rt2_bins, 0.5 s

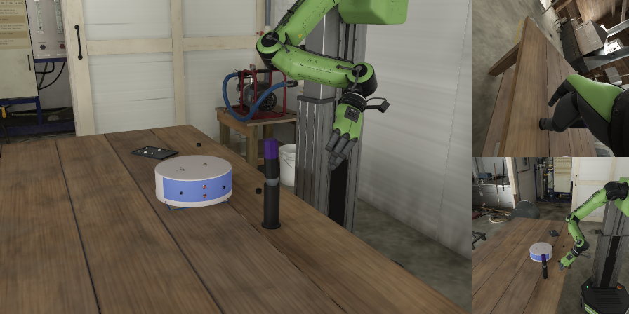R 321 -499 152, -29 -29 -91, 70 -72 0, 18, tips 15 24 124, 15 70 126, 6 44 74, -10 40 66. Base. Camera 1013 -1339 508, -75 59 -31, 62 79 -1

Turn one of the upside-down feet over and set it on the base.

0 67 121 95 132 118 60 209 128 128 128 128 128 128 128 128 128 128 128 128 128 128 128
